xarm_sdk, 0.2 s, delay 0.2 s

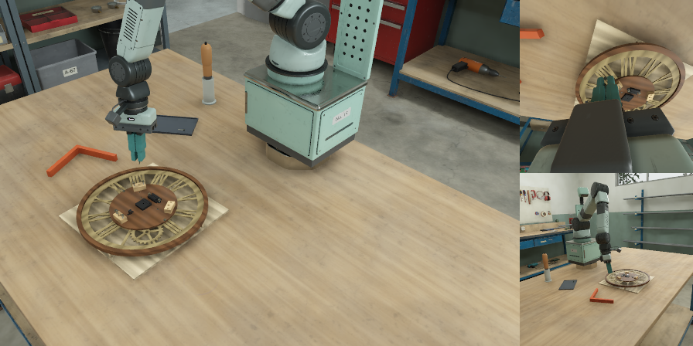R 409 -189 91, 13 10 -99, -60 80 0, 6. Camera 889 698 791, -57 -54 -62, -70 71 2
arm.set_servo_cartesian([409.1, -189.2, 91.1, -179.9, 9.4, -143.1])
arm.set_gripper_position(55)

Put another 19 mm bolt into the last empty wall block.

arm.set_servo_cartesian([436.8, -138.4, 97.2, -180.0, -2.3, -131.4])
arm.set_gripper_position(1)
